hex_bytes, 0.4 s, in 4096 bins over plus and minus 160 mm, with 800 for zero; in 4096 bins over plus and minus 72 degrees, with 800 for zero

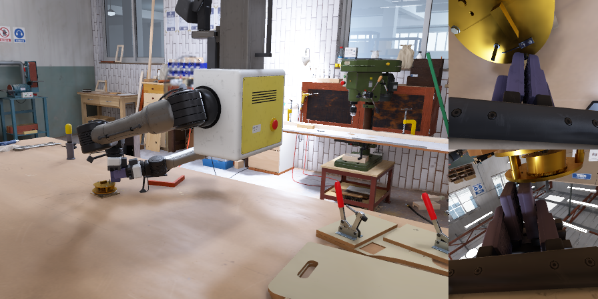R -453 473 1618, -98 14 -16, 17 0 -99, 31. L -461 500 1616, -1 100 0, -17 0 98, 4. Base. Camera 557, 0 22 98, 100 -1 0

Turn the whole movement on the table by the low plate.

7FE84D8149C3808840FFF8107CE8007FF7FE9CCFFF800800800
